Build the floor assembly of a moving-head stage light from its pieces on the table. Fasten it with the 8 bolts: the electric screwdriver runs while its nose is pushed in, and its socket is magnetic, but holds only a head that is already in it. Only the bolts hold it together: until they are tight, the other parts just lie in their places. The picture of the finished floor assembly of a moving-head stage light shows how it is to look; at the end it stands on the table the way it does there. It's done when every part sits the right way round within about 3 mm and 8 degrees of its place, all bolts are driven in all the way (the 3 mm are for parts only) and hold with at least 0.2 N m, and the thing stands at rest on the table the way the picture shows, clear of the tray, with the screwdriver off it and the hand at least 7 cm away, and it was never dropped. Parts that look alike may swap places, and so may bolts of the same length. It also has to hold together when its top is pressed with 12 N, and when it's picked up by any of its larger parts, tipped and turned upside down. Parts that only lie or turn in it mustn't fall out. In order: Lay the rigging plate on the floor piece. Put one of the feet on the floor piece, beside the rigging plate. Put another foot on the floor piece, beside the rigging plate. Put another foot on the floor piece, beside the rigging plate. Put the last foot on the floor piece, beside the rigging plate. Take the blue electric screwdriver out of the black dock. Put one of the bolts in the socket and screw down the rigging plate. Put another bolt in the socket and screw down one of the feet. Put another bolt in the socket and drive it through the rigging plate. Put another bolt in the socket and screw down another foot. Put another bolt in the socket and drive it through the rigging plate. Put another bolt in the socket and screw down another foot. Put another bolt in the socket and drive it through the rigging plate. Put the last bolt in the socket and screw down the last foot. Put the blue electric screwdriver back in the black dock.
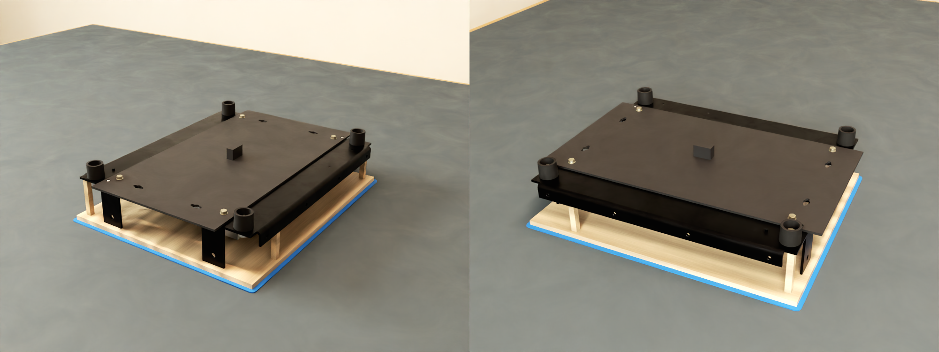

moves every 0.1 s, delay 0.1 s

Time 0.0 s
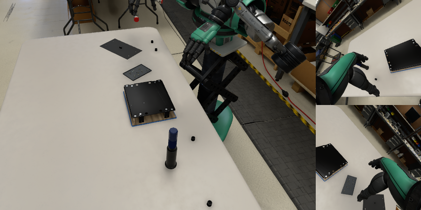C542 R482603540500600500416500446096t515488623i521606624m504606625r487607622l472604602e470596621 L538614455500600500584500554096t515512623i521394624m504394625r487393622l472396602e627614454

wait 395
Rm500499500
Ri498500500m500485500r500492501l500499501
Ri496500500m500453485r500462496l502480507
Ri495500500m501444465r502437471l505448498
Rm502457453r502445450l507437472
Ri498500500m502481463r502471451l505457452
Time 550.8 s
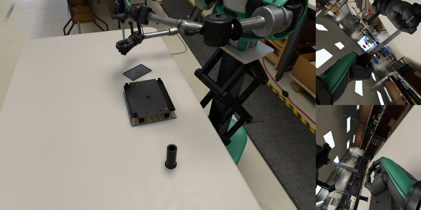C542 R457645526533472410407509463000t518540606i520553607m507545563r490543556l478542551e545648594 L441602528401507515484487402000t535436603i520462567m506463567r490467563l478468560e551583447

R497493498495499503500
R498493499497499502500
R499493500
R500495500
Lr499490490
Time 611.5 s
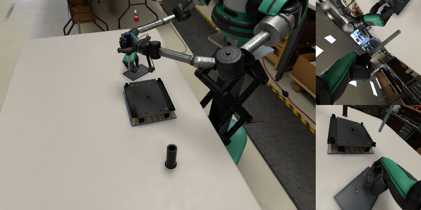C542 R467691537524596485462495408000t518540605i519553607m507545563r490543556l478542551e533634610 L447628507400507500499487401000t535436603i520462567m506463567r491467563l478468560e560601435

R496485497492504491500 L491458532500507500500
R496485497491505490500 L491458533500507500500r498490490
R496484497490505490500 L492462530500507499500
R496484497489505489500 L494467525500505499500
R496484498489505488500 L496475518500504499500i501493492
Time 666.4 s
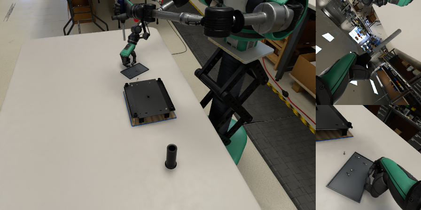C542 R457696557515598485430500429001t518535606i518559608m506544574r490540566l479539559e530616625 L441602525400507495504486401000t535436603i520462567m505463567r491467563l478468560e551576447

Lr498490490
hold
hold
hold
hold
hold
Lm499491492
hold
Lr499490490
hold
hold
hold
hold
Ll499490487
Li500493492
Lm500491492
hold
hold
hold
Li501493492
hold
hold
hold
hold
hold
hold
hold
hold
hold
hold
hold
hold
hold
Ll500490486
Li501493492
hold
hold
hold
hold
hold
hold
hold
hold
hold
Ll499490487
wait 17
Lr499490490
hold
hold
hold
hold
hold
hold
hold
Li501493493
hold
Ll500490487
hold
hold
hold
Li501493492
hold
hold
hold
hold
hold
hold
hold
hold
hold
hold
Ll499490487
hold
hold
hold
Lm500491491
Li500493492
hold
hold
hold
hold
hold
Li501493492
hold
hold
hold
hold
hold
hold
Lm499491492
hold
hold
hold
hold
hold
hold
hold
hold
hold
hold
Ll499491486
hold
Lm500491491
hold
hold
hold
R501497500t500499500
R501491500 Li501494492m500491492
R502484498502502497500
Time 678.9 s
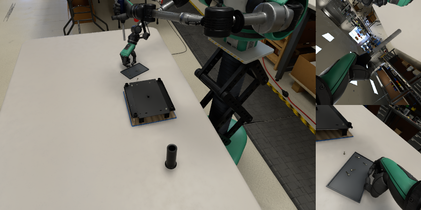C542 R457695557515598485430500429002t517535606i518559608m506544574r490540566l479539559e530615625 L441602525400507495504486401000t535436603i520462567m505463567r491467563l478469560e550576447

R506478494506504491500
R511476490511507486500 Ll500490486
R516477486515511484500t500503499i500497499m500500499r500500499l500500499
R520482482518515486500t501506498i501495498m500500497r500500497l501500497
R521487477518519491500
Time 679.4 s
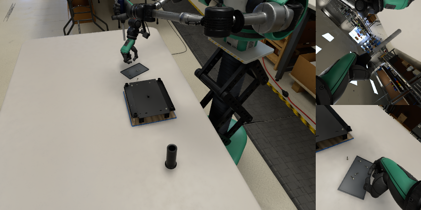C542 R464684552534594501422529444000t518537606i519557607m506544573r490540565l479539558e523609624 L441602524400507495504486401000t535436603i520462567m506463567r491467563l478468560e551576447

R519492475516522498500t501504498i501496498m500500497r500500497
R517496475513524506500t500502499m500500497r500500497l500500498
R514500476510524512500m500500497l500500498 Li501493492
R511503477506524515500t499496502i499503502m500499503r499501503l500500502 Lr498490491
R508507479503524517500m500500505
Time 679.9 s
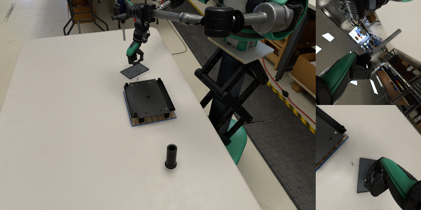C542 R472682541525596507404526487000t518540604i519554606m506543569r490540561l479539555e522619616 L441602525400507495504486401000t535436603i520462567m506463567r491467563l478468560e550576447

R504512481501524518500i499503502m500500505
R501516484500523517500t500499501r500500502l500500502 Ll500490487
R499519489499520515500
R499520493499515511500
R500518497500508506500l500500501 Lr499490490
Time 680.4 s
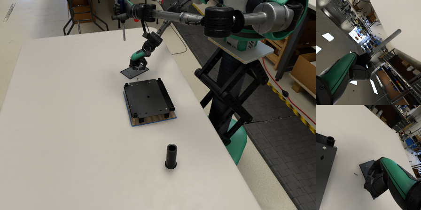C542 R471690533500600501403499524000t518537606i518557608m506543574r490540566l479539559e527633606 L441602524400507495504486401000t535436603i520462567m506463567r490467563l478468560e550576447

R501512499500503503500
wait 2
R500500500
hold
Ll499490487
hold
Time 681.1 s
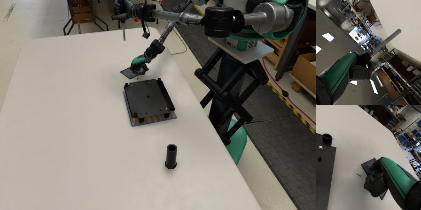C542 R471694533497600502404497527000t518537606i518557608m506543574r490540566l479539560e528635605 L441602525400507495504486401000t535436603i520462567m506463567r491467563l478468560e551576447

hold
Lm499491492
hold
hold
hold
hold
hold
hold
hold
hold
hold
Li500493492m500491492
hold
hold
hold
hold
Li501493492
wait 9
Lm500491491r499490490
hold
Rt500499500i500501500
R500501496
R499504492
R497508487500501500500 Li501493492
R496513484
R497514486
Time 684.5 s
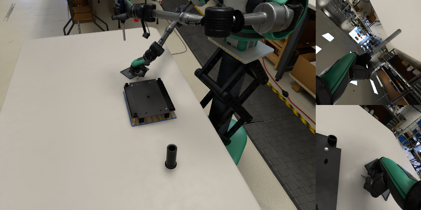C542 R470697528498600502404497528000t518536606i518558608m506543574r490540566l479539560e528638600 L441602525400507495504486401000t535436603i520462567m506463567r491467563l478468560e551576447

R499511493
R500507498
hold
hold
hold
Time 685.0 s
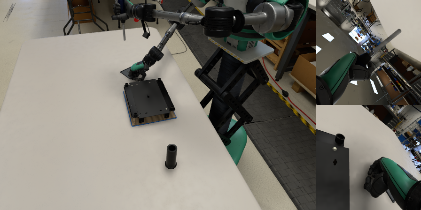C542 R469700526497600501404497528000t517536606i518558607m506543574r490540566l479539560e528639597 L441602525400507495504486401000t535436603i520462567m506463567r491467563l478468560e551576447

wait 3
R501501501i499500501 Ll499491486
R501500502
R501500502500500500500t500499501
R501502502 Lm499491492
R501504501
hold
R501504501i500500501
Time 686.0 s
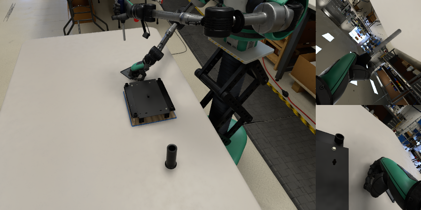C542 R469700527497600501404497528000t518536606i518558608m506543574r490540566l479539560e529639597 L441602524400507495504486401000t535436603i520462567m505463567r491467563l478469560e551576447

Rt500504501i501496501
Ll500490486
Ri500495500
Rt500503500i500496500 Lm500491492
Rt500503500
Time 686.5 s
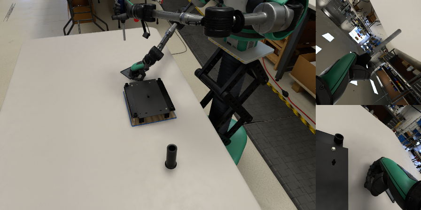C542 R469700527497600501404496528000t517540606i519553608m507543574r490540566l479539560e529639598 L441602525400507495504486401000t535436603i520462567m505463567r491467563l478468560e550576447

Rt500500499i500499499
R502504501t501502498i501497498m500500498r500500498l500500498
R502503501t501504497i501495497m500500497r500500497l501500497
R502500501m500500497
R502498501t500504498m500500497r500500497l501501497
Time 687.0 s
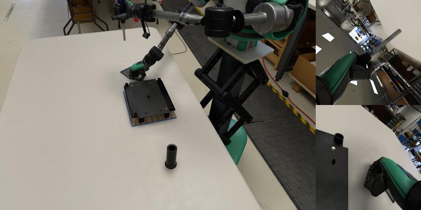C542 R469700527497600501404497528000t518540605i519553607m507543571r490540563l479539557e529639598 L441602525400507495504486401000t535436603i520462567m505463567r491467563l478468560e550576447

R501495500m500500497r500500497
R500492500i501496498m500500497l500500498
R500493500m500500497r500500497l500500498
Rm500500497l500500498
Rm500500497r500501497l500501498
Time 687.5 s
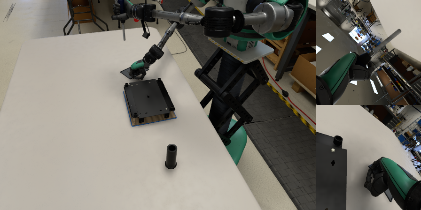C542 R470698527497600501404497528000t518540606i520553607m507543567r490540559l479540554e528639598 L441602525400507495504486401000t535436603i520462567m505463567r491467563l478468560e551576447

Rm500500497l500501498 Ll500490487
Rr500501498
Rm500501498r500501498l500501498
hold
Rr500501499l500501499
Rm500501499r499502499
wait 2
R500499500
hold
Ll499490487
hold
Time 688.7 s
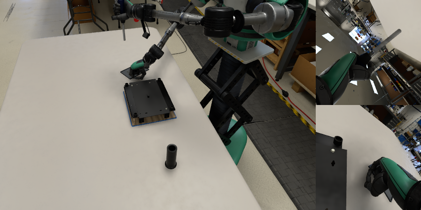C542 R469697527497600501404497528000t518540606i520553607m507545562r489543556l478542551e528639598 L441602525400507495504486401000t535436603i520462567m505463567r491467563l478468560e551576447

hold
Rt501503498 Li501493493
hold
R499497501
R496494503499502500500
R493492510499504501500e497495506
R492493517498507502500
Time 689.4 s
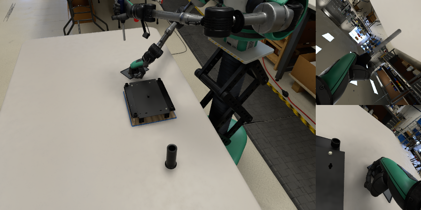C542 R467695530496600500405496531000t518540605i520553607m507545562r489543556l478542551e528638599 L441602524400507495504486401000t535436602i520462567m505463567r491467563l478468560e551576447

R493495526498511502500 Li501493492
R495497532498515501500
R498498536499518501500
R500499536500520500500e505496512
R502501535501519498500
